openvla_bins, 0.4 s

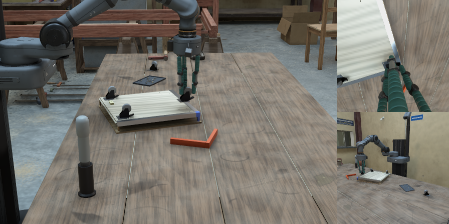R 68 -84 1869, 0 94 33, 73 -23 65, 37. Base. Camera 649, -1 -94 -33

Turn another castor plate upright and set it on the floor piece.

128 140 132 128 127 128 58 128 128 128
